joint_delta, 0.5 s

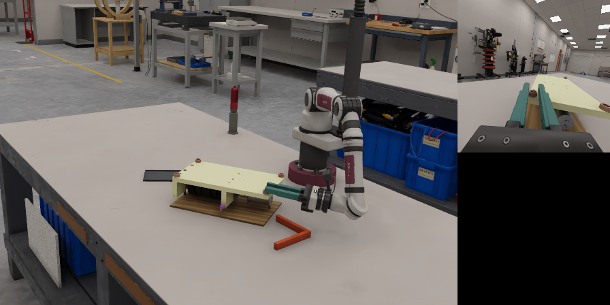R joints -61 76 80 -120 130 -73, 368 200 113, 65 -76 10, -76 -64 5, 18. Camera 1306 1280 699, -56 -77 -32, -81 58 4

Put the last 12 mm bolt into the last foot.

R500499501500500500488
